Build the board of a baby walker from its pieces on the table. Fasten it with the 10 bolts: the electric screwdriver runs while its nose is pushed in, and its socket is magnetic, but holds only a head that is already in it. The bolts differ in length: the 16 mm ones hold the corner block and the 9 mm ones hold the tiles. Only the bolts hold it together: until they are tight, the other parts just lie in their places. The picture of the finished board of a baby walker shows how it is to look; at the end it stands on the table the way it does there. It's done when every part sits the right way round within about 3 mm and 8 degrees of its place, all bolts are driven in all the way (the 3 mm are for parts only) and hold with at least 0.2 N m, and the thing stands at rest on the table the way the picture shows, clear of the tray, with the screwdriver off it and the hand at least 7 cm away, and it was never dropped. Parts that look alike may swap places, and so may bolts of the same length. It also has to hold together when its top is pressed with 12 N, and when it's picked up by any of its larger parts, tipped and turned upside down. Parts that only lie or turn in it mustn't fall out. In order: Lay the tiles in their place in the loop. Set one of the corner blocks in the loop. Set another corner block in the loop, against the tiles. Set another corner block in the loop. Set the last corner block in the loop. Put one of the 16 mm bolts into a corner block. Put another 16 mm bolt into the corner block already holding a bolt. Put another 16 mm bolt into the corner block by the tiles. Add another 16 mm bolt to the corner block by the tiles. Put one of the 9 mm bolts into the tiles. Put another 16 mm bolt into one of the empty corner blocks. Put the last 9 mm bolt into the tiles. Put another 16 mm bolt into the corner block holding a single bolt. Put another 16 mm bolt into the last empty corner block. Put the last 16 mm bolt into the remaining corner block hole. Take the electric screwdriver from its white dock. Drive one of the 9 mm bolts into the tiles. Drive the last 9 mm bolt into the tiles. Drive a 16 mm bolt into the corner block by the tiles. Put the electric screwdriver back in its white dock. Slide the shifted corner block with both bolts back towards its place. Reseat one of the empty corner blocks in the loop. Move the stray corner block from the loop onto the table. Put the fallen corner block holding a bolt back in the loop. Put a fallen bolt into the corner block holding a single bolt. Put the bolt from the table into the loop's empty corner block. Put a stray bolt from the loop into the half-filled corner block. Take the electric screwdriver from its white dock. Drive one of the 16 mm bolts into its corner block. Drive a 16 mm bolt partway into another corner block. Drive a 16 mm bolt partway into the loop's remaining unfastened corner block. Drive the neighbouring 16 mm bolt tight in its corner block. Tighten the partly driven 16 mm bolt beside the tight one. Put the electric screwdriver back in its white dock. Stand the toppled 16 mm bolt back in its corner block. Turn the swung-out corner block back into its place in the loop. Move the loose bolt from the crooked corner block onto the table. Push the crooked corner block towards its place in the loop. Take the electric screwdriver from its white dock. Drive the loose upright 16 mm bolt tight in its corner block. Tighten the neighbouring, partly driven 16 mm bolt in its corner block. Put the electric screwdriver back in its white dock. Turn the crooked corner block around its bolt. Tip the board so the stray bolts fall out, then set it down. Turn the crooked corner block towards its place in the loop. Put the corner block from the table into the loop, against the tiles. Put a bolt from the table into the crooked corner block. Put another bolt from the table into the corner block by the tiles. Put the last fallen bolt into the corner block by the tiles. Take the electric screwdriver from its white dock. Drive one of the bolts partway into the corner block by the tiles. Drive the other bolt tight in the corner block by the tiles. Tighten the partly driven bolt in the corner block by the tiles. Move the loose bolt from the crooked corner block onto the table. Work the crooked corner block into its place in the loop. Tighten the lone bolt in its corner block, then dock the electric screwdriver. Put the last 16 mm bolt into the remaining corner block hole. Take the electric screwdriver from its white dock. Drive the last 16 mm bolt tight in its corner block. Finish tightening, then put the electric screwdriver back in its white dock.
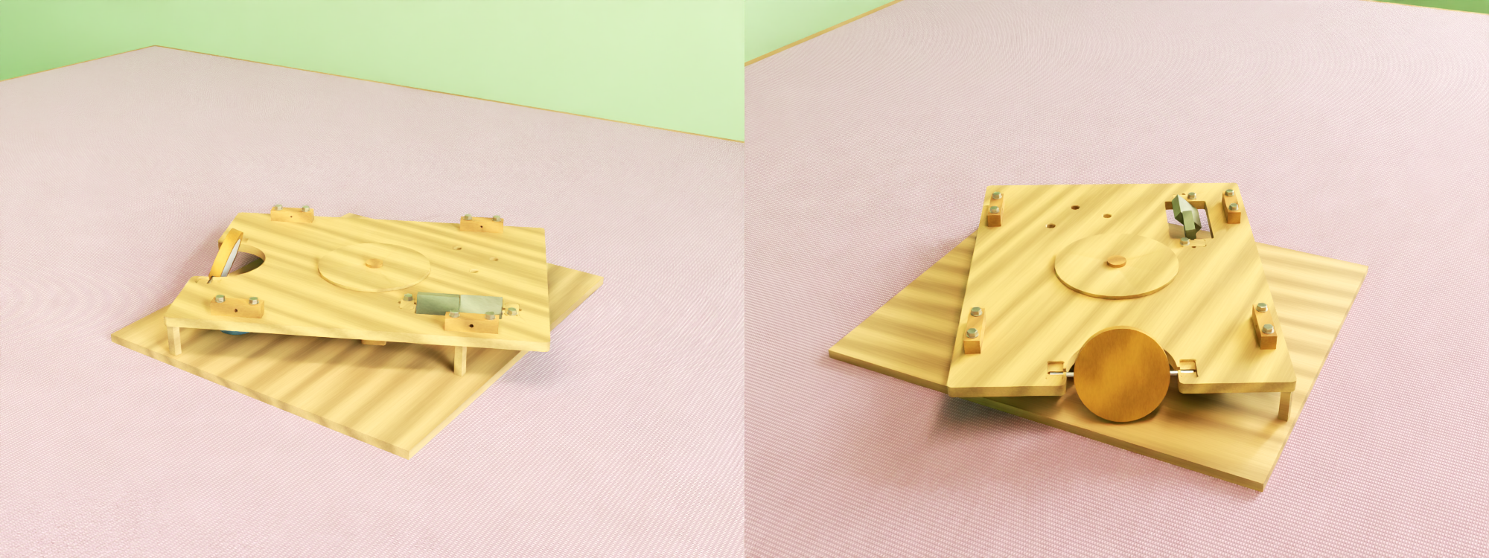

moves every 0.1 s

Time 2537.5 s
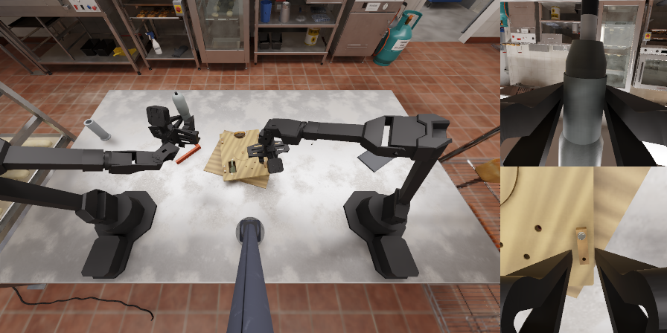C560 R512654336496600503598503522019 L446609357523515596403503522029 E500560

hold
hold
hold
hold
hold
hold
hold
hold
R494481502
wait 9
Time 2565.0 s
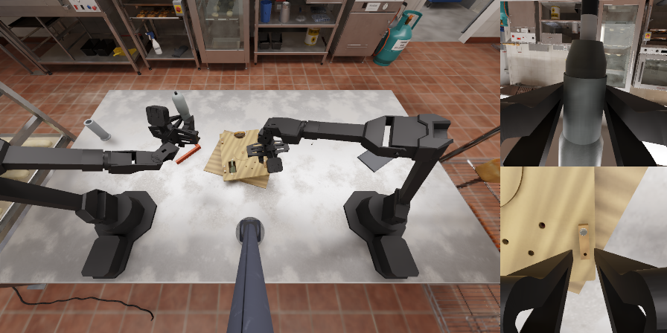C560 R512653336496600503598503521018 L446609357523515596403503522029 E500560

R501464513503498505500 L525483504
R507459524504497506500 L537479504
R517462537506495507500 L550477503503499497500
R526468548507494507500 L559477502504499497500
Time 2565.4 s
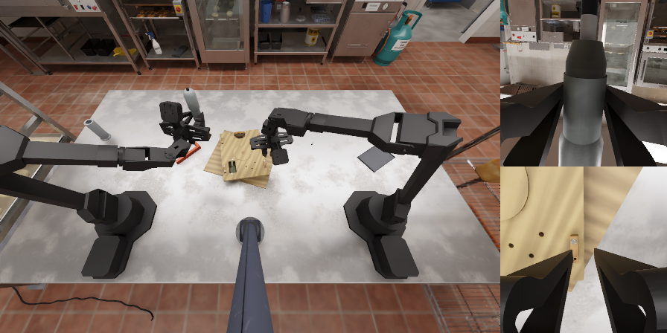C560 R515646342494600505597505526018 L457606358522513597402503522029 E500560

R533474553508493507500 L566479500
R537478554508492506500 L568481498503499497500
R539480554509492506500 L567484495
R541480552509492506500 L565486492
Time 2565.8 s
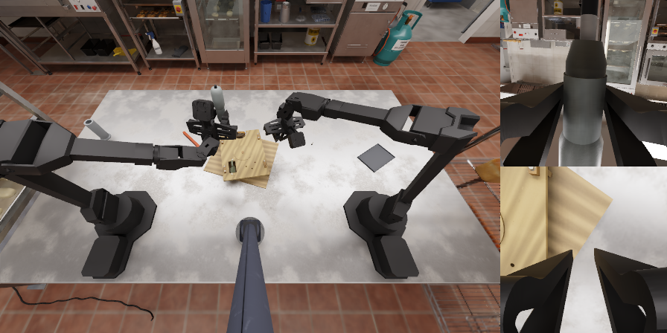C560 R527643359489599511593506536018 L478603358521512597402503521029 E500560

R543481550510493505500 L564490487
R546481547511493504500 L563493483502499497500
R547481545511493503500 L562498478501499497500
R548480543512492502500 L561502474
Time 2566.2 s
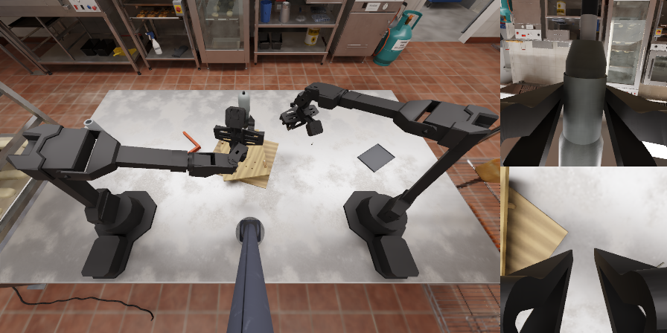C560 R542642374486597518589504545018 L498606353520512597402502520029 E500560

R547480539512493502500 L555504473500499497500
R544480534511494501500 L547505475
R535480525509496501500 L535504481500499497500
R526482517507497501500 L524504488
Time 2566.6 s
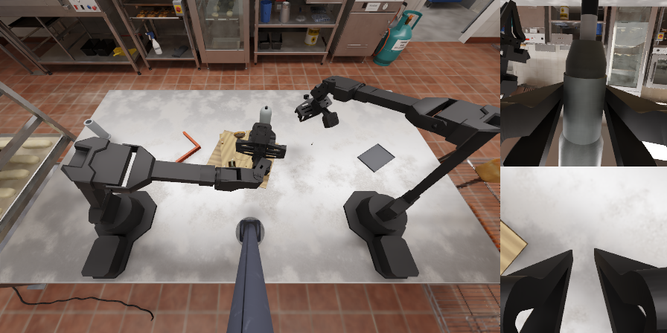C560 R556640384486596525586499552018 L513612345520514597402502520029 E500560

R515484510 L514504494
L507505498501500498500
R501486502504500502500 L503501500
hold
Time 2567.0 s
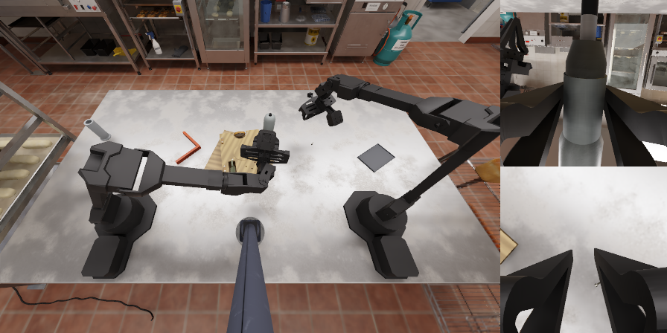C560 R559639386486595527585498553018 L515617344519514597402502519029 E500560

L501491500
R499487501
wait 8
R495489502503499502500
R489491503502497501500
R479492504502492501500
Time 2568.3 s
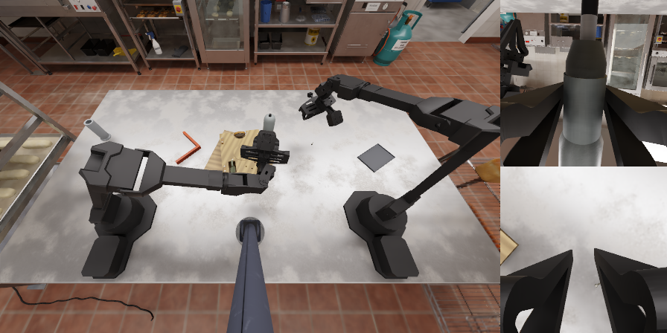C560 R558639386486595527585498553018 L515617344519514597402502519029 E500560

R468494505502488501500
R458495505502484502500
R450494504502481502481
R443494501502478502500
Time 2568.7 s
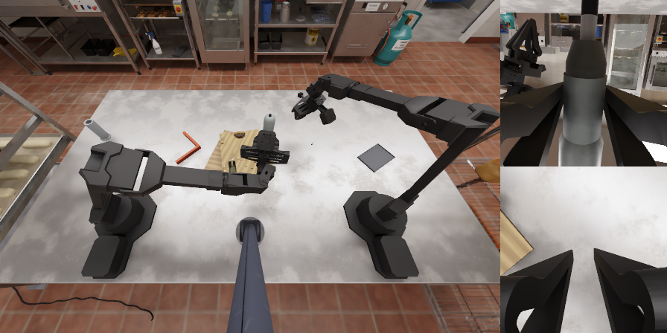C560 R548639387481595525575497566013 L515617344519514597402502519029 E500560

R439494498502477502500
R438495495502477503500
R437496492503477503500
R438498490503477504500
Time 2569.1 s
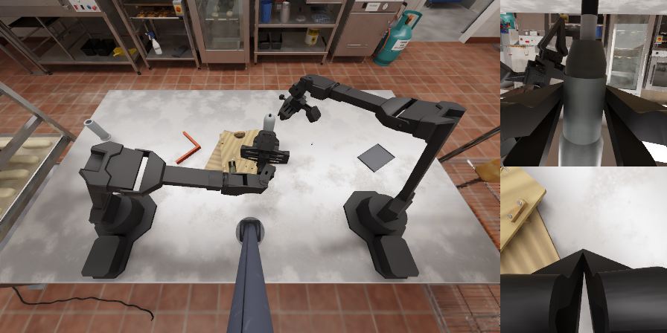C560 R530641385475595520556497583000 L515617344519514597402502519029 E500560

R439499487503477504500
R439499484503477504500
R440499481503477504500
R441501477503477504500
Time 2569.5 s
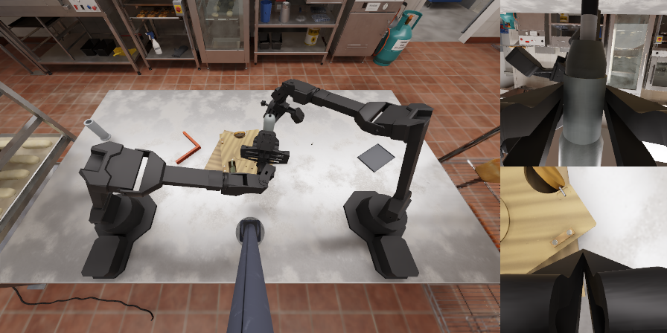C560 R511643380468594514532496595000 L515617344519514597402502519029 E500560

R443503475503478504500
R452511478502481504500
R466521483501487503500
R480524491501493502500
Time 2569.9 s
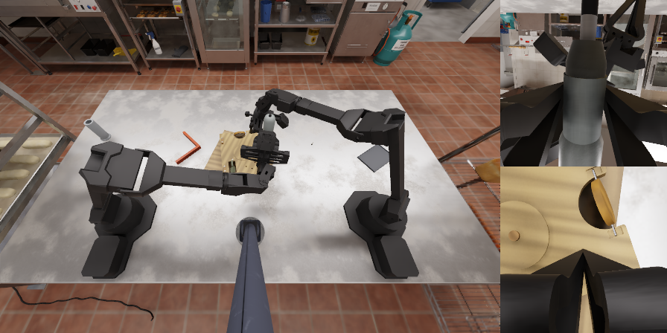C560 R496650372464593507509496599000 L515617344519514597402502519029 E500560

R490519499
R495514501
R498510501
R498506500
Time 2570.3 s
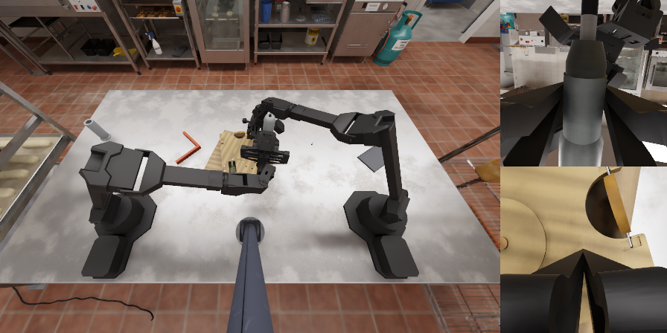C560 R494657371464593507508495600000 L515617344519514597402502519029 E500560

R499504500500499501500
R500503499
R501505499500499499500
R502507498
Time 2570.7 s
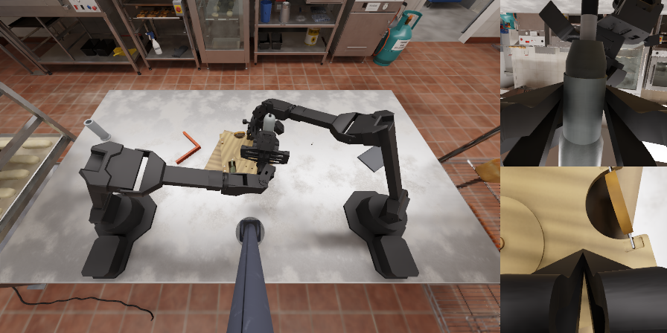C560 R494658372463593507507495600000 L515617344519514597402502519029 E500560

R503510498499500498500
hold
R503511498
hold
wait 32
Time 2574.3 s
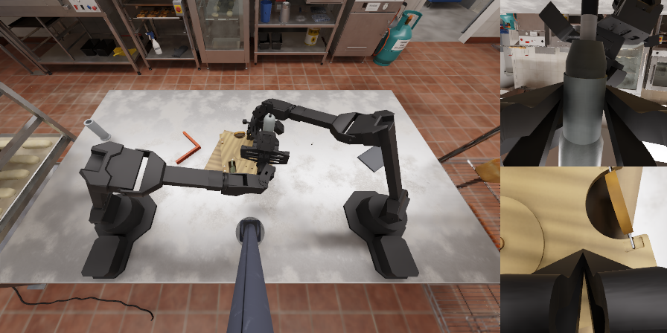C560 R494658372463593507507495600000 L515617344519514597402502519029 E500560

hold
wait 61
L501489500
L501493500
L502496500
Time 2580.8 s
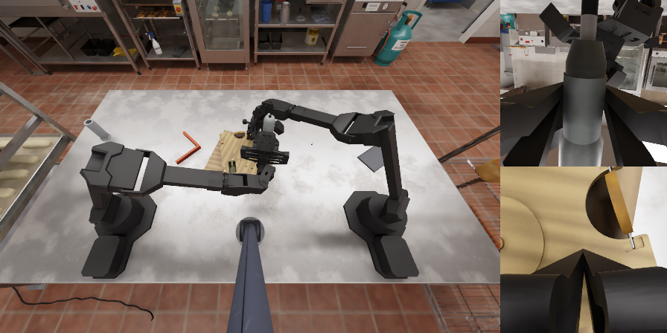C560 R494658372463593507507495600000 L515618344519514597402503519029 E500560

L503498499
L503497499
L503496499
L502494499
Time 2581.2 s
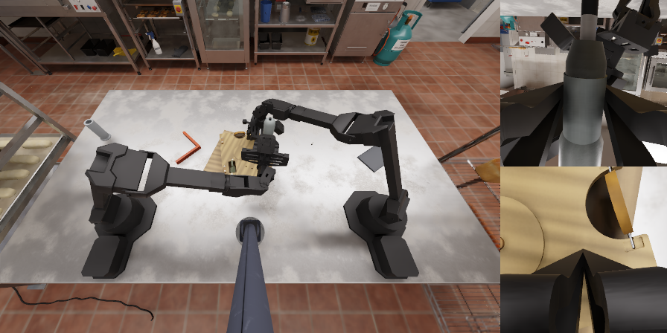C560 R494658372463593507507495600000 L516621344519515597402502519029 E500560

hold
L501491499
L501492499
hold
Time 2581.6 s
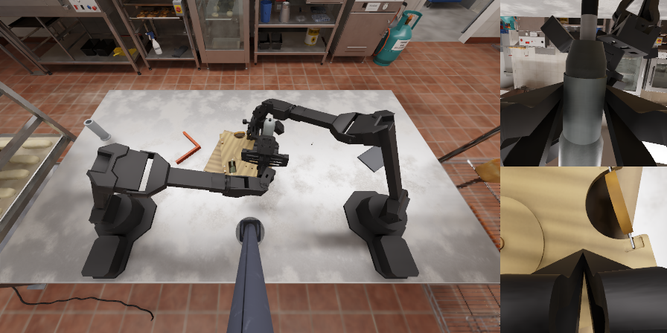C560 R494658372463593507507495600000 L516622344519515597402503519029 E500560

hold
hold
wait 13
L502489500
L502490500
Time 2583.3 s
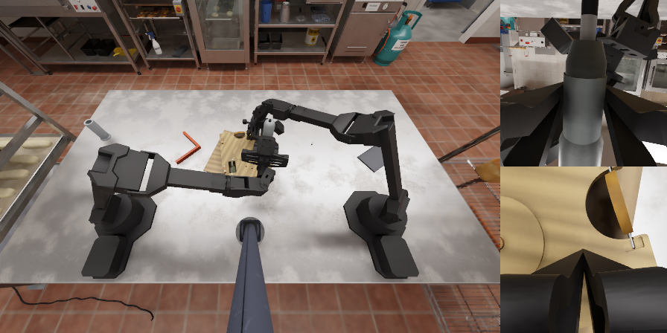C560 R494658372463593507507495600000 L516622344519515597402502519029 E500560

hold
L502490500
L501490499
L501491499
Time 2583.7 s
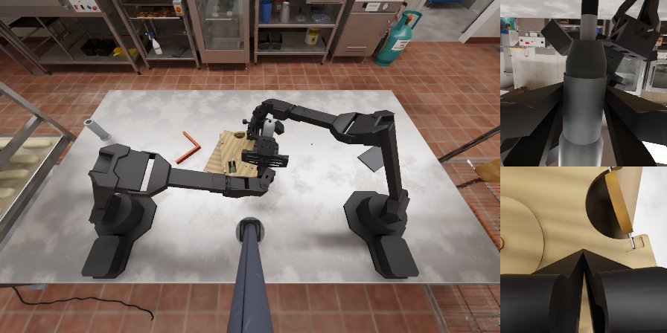C560 R494658372463593507507495600000 L516623344519515597402503519029 E500560

hold
L502491499
hold
hold
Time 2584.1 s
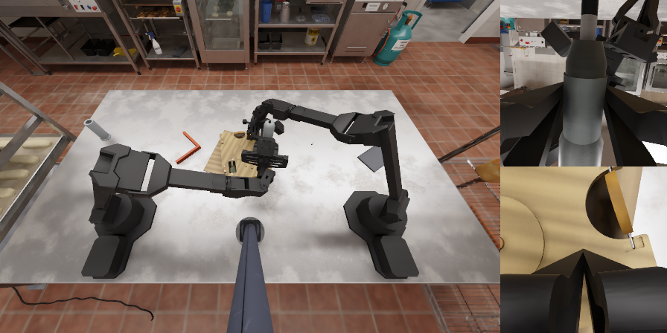C560 R494658372463593507507495600000 L516623344519514597402503519029 E500560

L502490499
hold
hold
hold
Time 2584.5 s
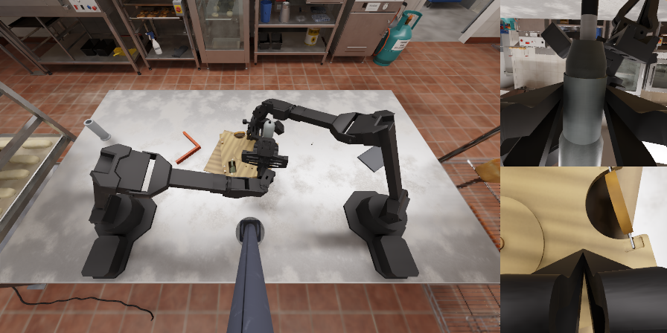C560 R494658372463593507507495600000 L516624344519514597402502519029 E500560

hold
hold
hold
hold
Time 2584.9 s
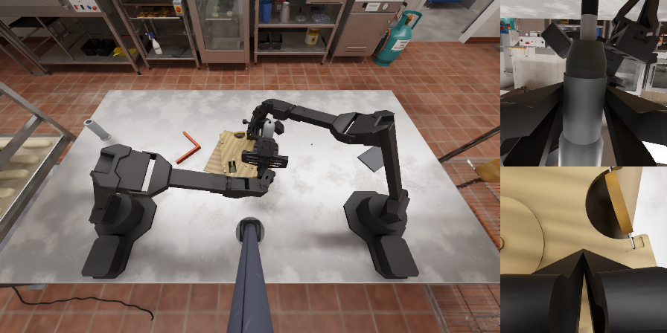C560 R494658372463593507507495600000 L516624344519514597402502519029 E500560

hold
hold
hold
hold
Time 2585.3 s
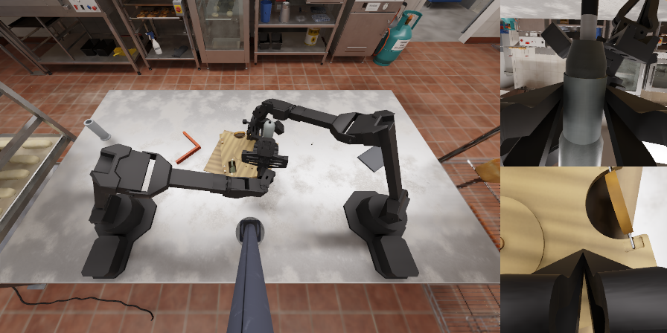C560 R494658372463593507507495600000 L516624344519514597402502519029 E500560

hold
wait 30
L501491499
L501496500501500499500
L500500500500500499500
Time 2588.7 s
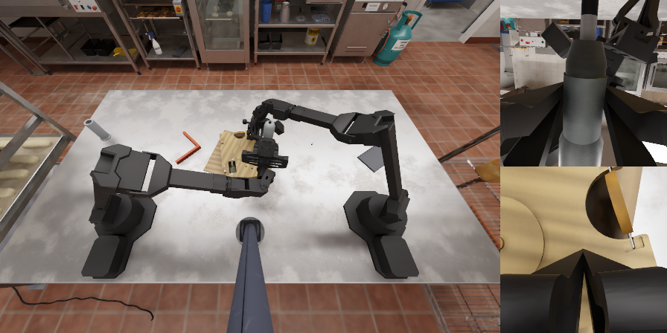C560 R494658372463593507507495600000 L516624344519514597402502519029 E500560

L500504500499500500500
L499507500
L499510500498500501500
L499512500
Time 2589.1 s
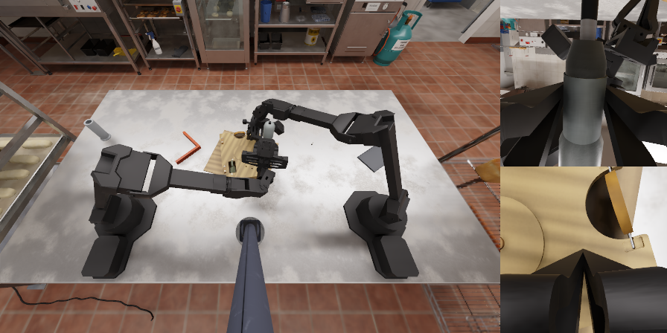C560 R494658372463593507507495600000 L516625344519514597402502519029 E500560

hold
L500510500498500501500
hold
hold
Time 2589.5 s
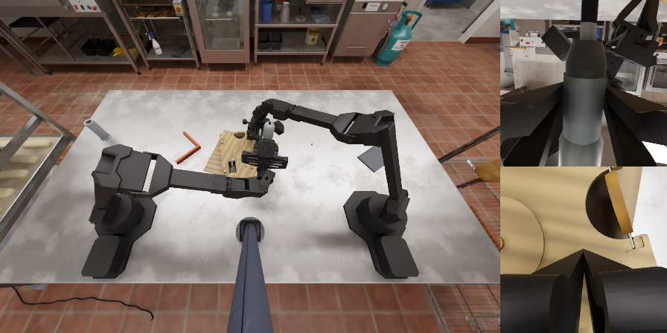C560 R494658372463593507507495600000 L516625344519514597402502519029 E500560

hold
hold
hold
hold
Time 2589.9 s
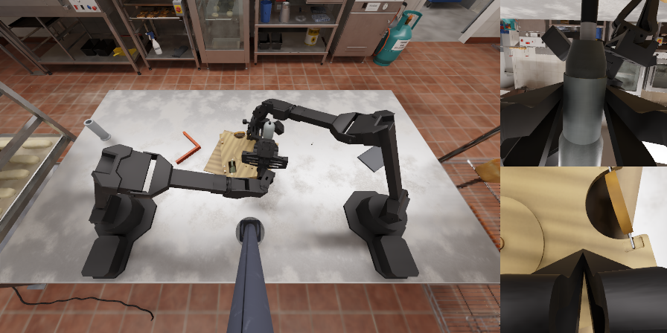C560 R494658372463593507507495600000 L516625344519514597402502519029 E500560

hold
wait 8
L500500500499500499500
L500481500500500496500
L500467501502500494500
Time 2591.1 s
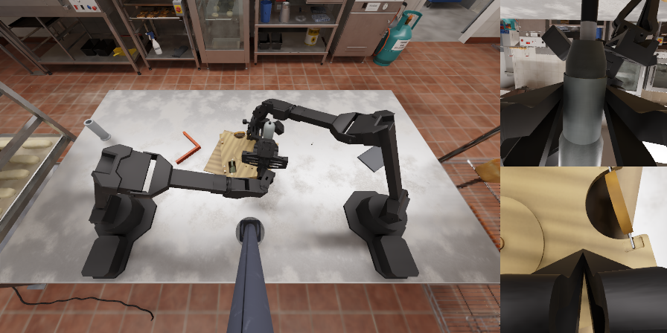C560 R494658372463593507507495600000 L516624344519514597402502519029 E500560

L500462501502500493500
L501460501503500492500
L501456501
L501453500
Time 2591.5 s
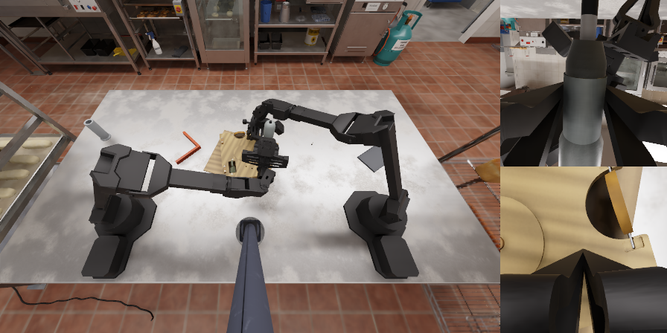C560 R494658372463593507507495600000 L516623344520514597402502519029 E500560

L499452501
L498454500502500493500
L498457501
L498457501501500494500
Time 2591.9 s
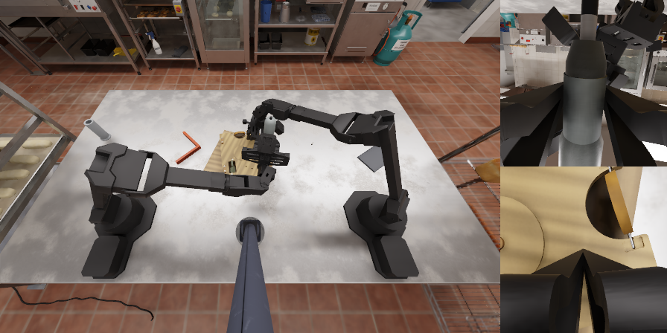C560 R494658372463593507507495600000 L516619344520513597402503520029 E500560

L498456501
L498457501
L498460501
hold
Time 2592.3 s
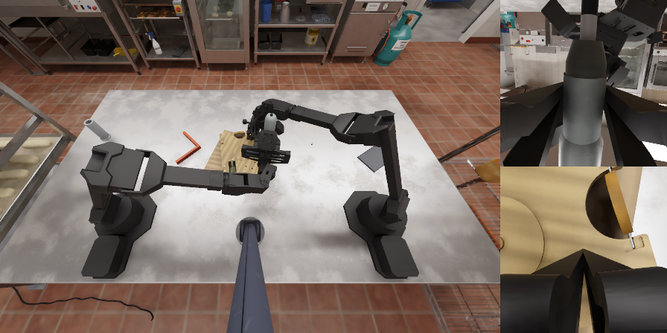C560 R494658372463593507507495600000 L516616344520514597402502519029 E500560

L498466501
hold
hold
hold
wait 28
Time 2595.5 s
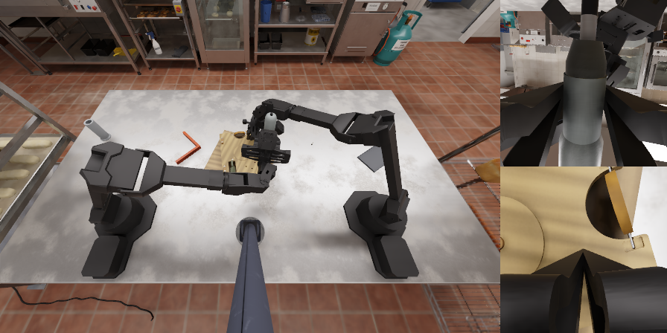C560 R494658372463593507507495600000 L516616344520514597402502519029 E500560

hold
hold
hold
hold
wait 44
